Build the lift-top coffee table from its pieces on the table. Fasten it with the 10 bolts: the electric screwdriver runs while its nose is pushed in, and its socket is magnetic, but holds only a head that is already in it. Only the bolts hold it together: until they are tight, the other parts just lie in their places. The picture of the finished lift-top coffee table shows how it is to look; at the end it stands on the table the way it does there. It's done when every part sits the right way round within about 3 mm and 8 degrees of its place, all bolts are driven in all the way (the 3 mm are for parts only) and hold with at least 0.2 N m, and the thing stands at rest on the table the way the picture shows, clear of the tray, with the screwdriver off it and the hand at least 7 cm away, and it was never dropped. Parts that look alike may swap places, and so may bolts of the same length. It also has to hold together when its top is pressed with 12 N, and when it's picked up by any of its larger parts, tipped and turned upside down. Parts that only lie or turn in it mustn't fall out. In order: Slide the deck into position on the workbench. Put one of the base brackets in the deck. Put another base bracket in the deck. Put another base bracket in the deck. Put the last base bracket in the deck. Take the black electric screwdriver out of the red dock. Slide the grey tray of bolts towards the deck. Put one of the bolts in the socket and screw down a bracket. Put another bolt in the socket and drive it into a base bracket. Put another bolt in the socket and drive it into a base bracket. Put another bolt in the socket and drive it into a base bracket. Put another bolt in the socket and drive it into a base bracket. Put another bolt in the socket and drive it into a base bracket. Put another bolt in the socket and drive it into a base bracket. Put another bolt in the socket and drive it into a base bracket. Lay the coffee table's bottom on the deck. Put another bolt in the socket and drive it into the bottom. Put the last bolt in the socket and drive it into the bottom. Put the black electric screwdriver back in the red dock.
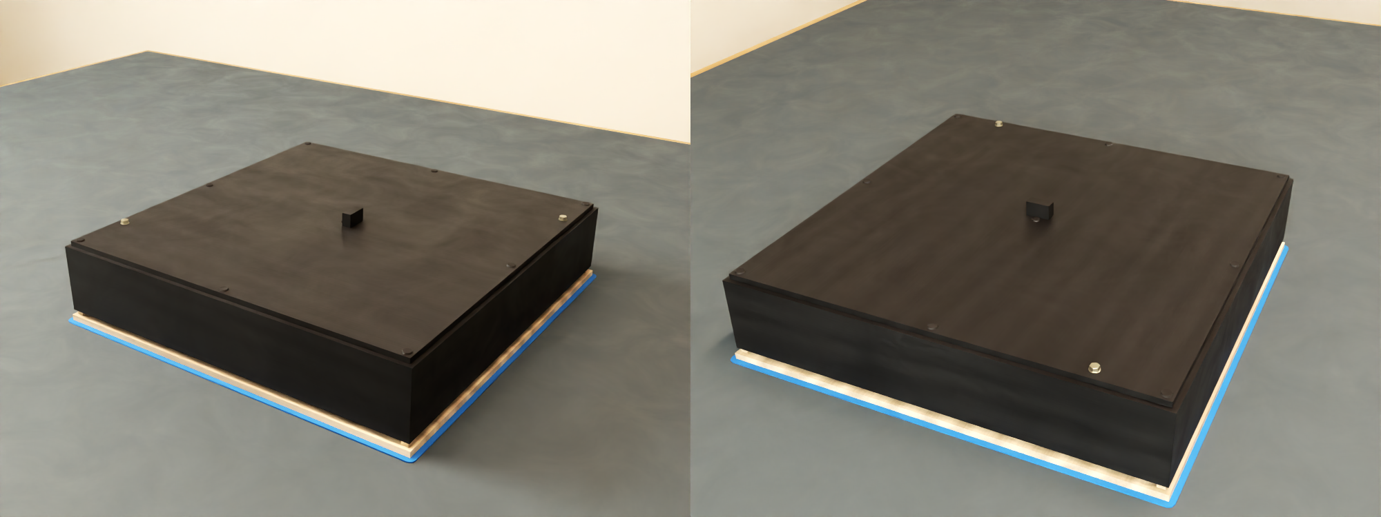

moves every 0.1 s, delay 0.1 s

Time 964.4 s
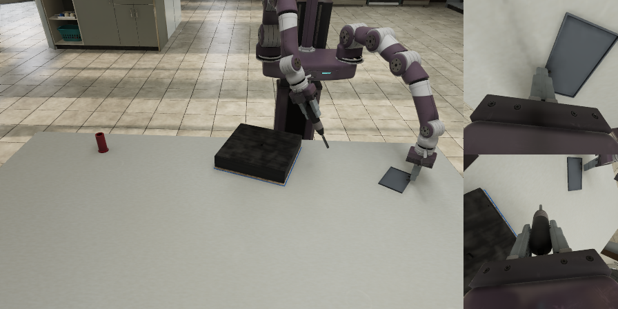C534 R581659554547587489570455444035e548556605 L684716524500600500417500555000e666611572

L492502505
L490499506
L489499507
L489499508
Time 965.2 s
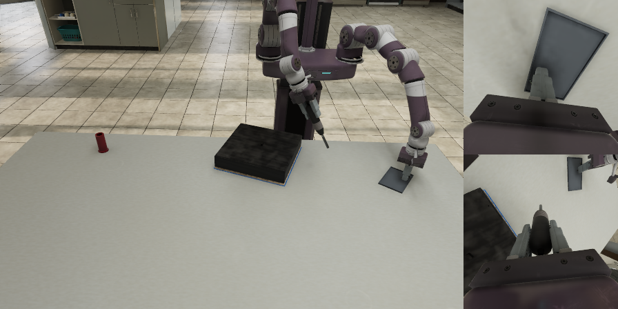C534 R581659554547587489570455444035e548556605 L678718528501600499417501555000e663608572

L502480505
L504477506
L504480506
L503485505
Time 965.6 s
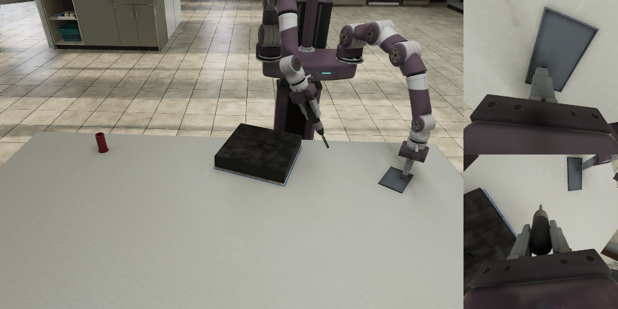C534 R581659554547587489570455444035e548556605 L678711529501600499417501555000e663600572

hold
L500497502
hold
hold
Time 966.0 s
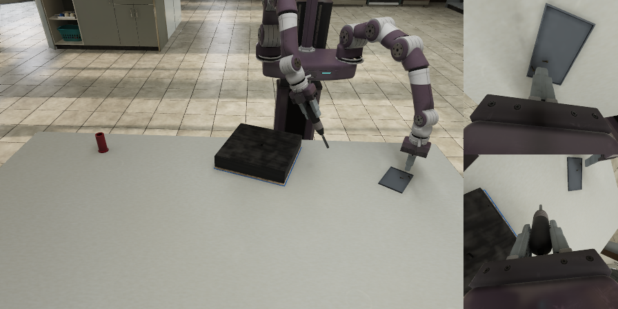C534 R581659554547587489570455444035e548556605 L679708530500600500417501555000e664596573

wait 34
L499499501500502500514
L499499500500507499507
L500499500499515498500
L500500500499527497500
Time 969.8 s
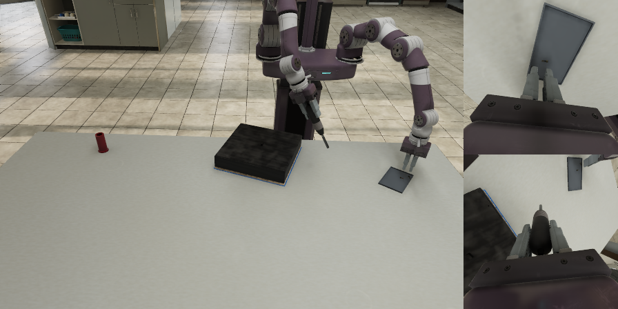C534 R581659554547587489570455444035e548556605 L679708530501600500421501561004e664596573

L500500501500536496500
L499500500500541494500
L499500499500544494500
L499501498501548493500
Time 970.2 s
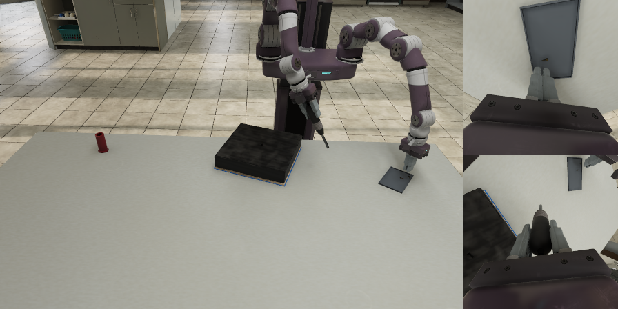C534 R581659554547587489570455444035e548556605 L679708530506600498455505589004e662596573

L499501499502547493500
L499500499503542493500
L500500499503534494500
L500500500502523496500
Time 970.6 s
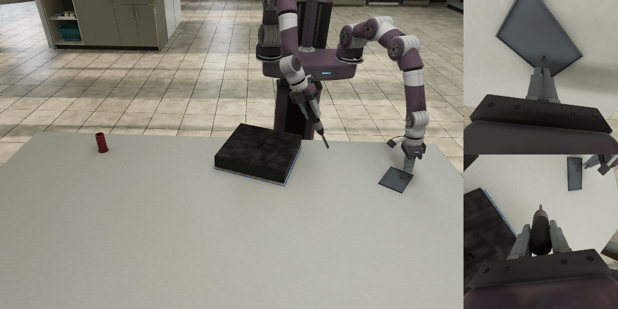C534 R581659554547587489570455444035e548556605 L679709529513599494519504598004e660596572

L499500500501513497500
hold
hold
L500499502500500500500
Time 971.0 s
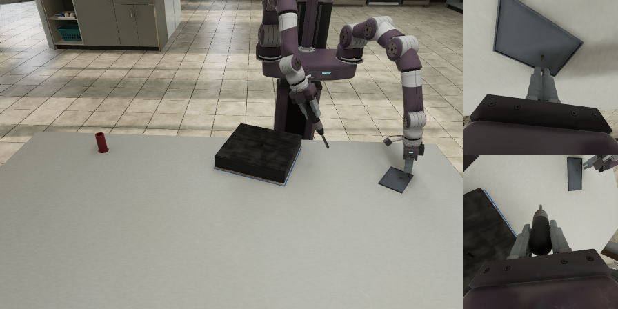C534 R581659554547587489570455444035e548556605 L679710529516598492541500591004e659596572

hold
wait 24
L499499501
L499502501
L499507500
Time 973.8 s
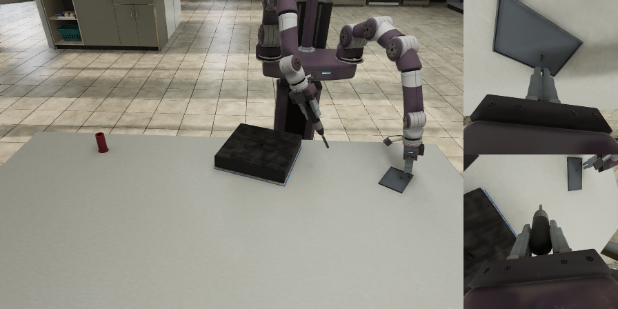C534 R581659554547587489570455444035e548556605 L679710529516598493541500591004e659596572

L499512500
L499515500
L499513501
L499509500
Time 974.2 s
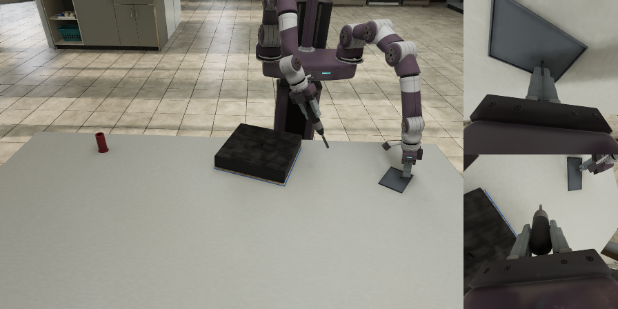C534 R581659554547587489570455444035e548556605 L679716529516598493541500591004e659601572

L499506500
L499505501
L500504501
L500502501
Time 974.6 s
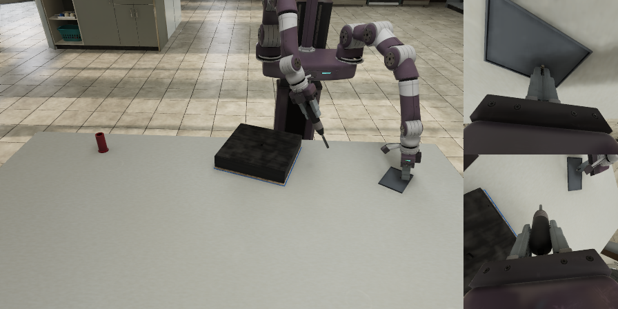C534 R581659554547587489570455444035e548556605 L679719528516598493541500591004e659605571

L500501501
hold
hold
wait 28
L500501501500499500495
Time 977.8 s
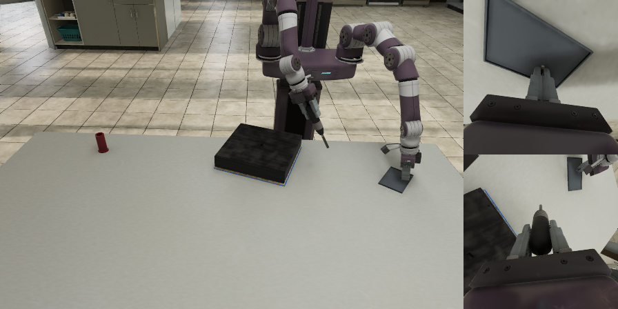C534 R581659554547587489570455444035e548556605 L679719528516598493541500591004e659605571

L500500501
hold
L500499501
hold
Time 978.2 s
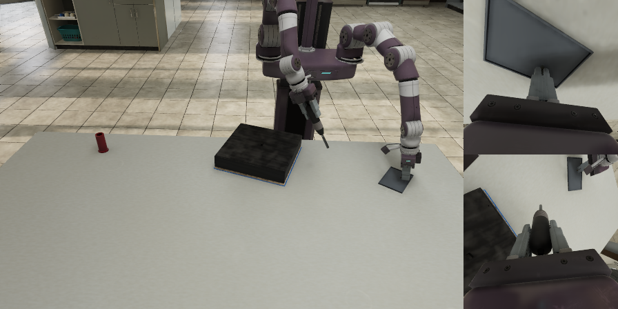C534 R581659554547587489570455444035e548556605 L679719528516598493541500591002e659605571

L500498501
L499496501
L499491501
L499487501
L499482501
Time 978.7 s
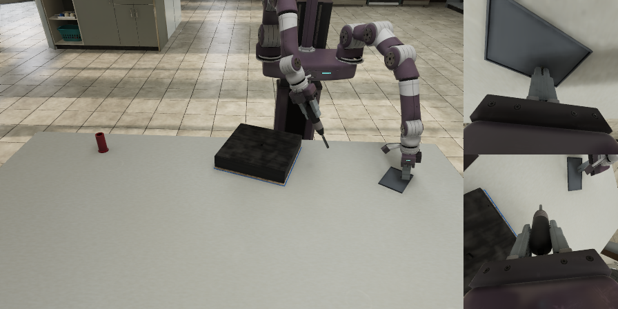C534 R581659554547587489570455444035e548556605 L679718528516598493541500591002e659604571

L499479501
L500479501
L500482501
L500489502
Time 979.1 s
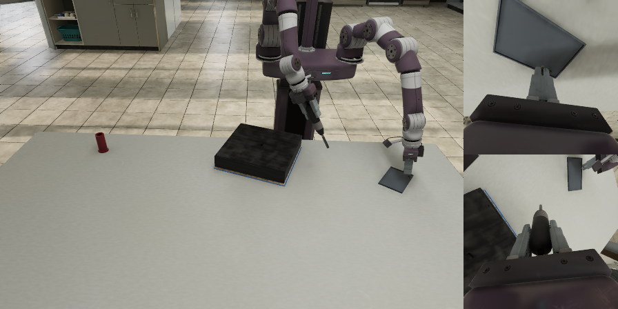C534 R581659554547587489570455444035e548556605 L679709528516598493541500591002e659595572

hold
L499499501
hold
hold
